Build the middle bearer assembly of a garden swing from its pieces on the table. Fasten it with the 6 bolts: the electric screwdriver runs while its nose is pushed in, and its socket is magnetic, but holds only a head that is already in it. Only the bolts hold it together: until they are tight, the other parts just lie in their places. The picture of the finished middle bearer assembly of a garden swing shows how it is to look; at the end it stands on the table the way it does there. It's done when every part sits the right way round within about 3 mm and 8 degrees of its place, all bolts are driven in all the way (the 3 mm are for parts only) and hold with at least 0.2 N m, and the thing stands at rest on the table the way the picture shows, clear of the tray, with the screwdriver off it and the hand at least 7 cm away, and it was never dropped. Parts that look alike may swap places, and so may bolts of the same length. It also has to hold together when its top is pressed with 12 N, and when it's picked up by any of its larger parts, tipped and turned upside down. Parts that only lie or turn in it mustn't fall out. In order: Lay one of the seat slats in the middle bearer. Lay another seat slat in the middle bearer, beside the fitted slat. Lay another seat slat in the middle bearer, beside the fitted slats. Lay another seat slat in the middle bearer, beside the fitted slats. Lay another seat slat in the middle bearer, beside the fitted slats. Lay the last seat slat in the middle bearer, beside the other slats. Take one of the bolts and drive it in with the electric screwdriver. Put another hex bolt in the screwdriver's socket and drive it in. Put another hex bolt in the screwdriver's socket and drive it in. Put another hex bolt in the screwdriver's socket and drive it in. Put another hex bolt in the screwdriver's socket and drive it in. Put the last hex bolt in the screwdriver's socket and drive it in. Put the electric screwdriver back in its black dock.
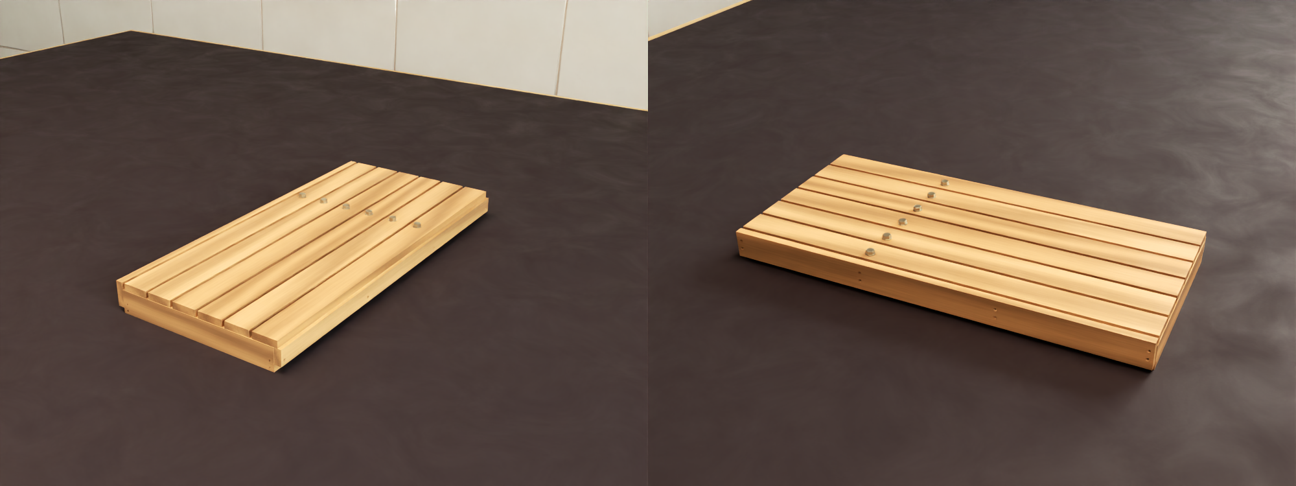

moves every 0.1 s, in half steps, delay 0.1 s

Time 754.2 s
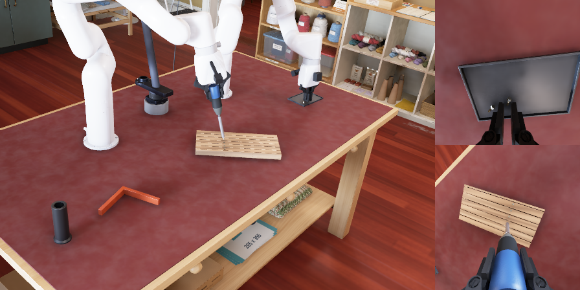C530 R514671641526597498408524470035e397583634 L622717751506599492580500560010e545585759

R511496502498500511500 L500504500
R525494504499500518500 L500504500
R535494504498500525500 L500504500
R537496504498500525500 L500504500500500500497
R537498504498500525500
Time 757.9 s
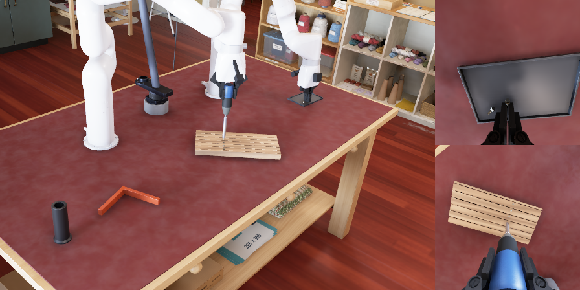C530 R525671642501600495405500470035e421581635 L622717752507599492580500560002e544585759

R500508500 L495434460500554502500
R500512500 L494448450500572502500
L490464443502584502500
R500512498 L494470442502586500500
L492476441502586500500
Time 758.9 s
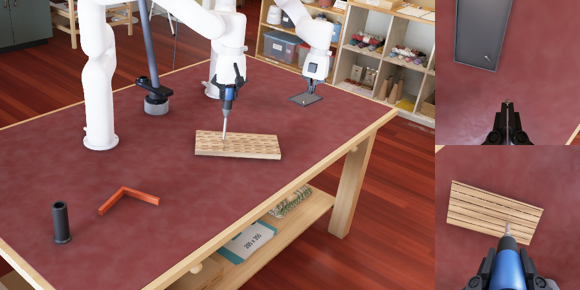C530 R525672642501600496405499470035e423582635 L618698728497600493586500449002e533582755

L475476447505586493500
R498512498 L478476451503584493500
L478476451503584491500
R498512500 L481478457502580489500
R500512500 L478476455500582488500
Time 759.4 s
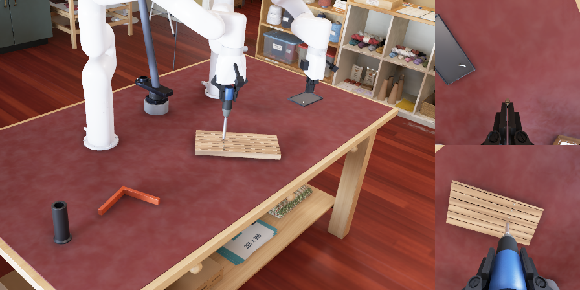C530 R525673642501600496405499469035e423582635 L613691714500600500520500402002e527581754

L475478460498580486500
L475478462495576485500
L473478462491576485500e451502508
L473474462489574486500
R498512500 L471476462487574484500
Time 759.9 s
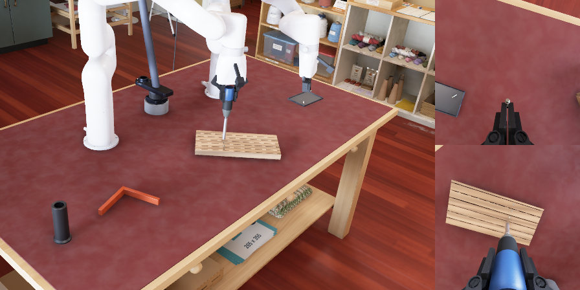C530 R525673642500600496405499469035e423582635 L607685703511599494451500413002e516581755

L470478465486570486500
L466478465484568487500
L466478469480564489500
R498510498 L468482469478562491500
L471482470477560496500
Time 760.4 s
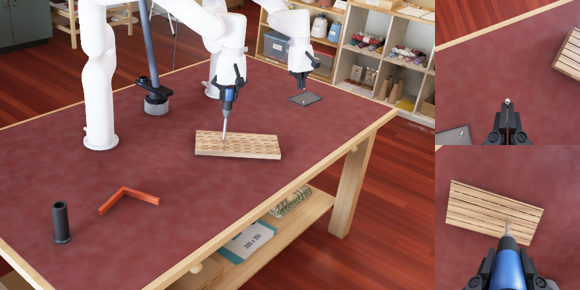C530 R525673642500600496405499469035e423582635 L599679694514595473410501457002e507582762

L469484473477558498500
L470480477475554498500
R498512498 L470480477476552500500
L470482479476550502500
L472486480477548506500
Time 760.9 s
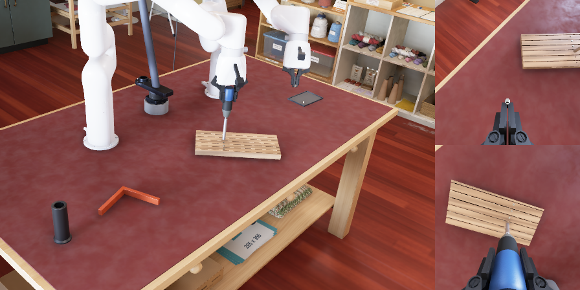C530 R525673642500600496405499469035e423582635 L591674687498587451400501506002e509583769

L473484482477548508500
L472482480477548510500
L470484481480546512500
R498512498 L471486485480544512500
L473486486482544513500
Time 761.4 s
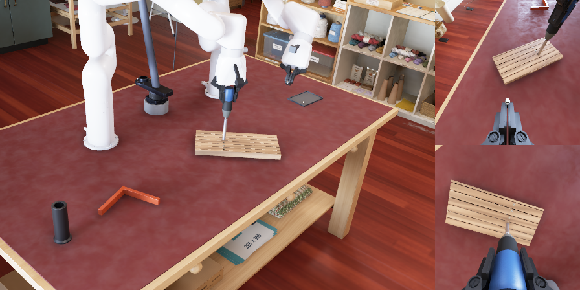C530 R525673642501600496405499469035e423582635 L584670682470575441411500545002e517581767

L478486490486538513500
R498510500 L482490491490532512500
L487494492491522510500
L491500495495514507500
L498500498
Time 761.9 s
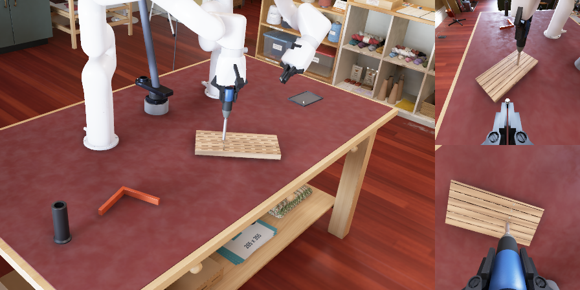C530 R525674642501600496405499469035e423582635 L578667679446564445429500570002e526581759

hold
hold
hold
hold
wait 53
R496504503498500498500
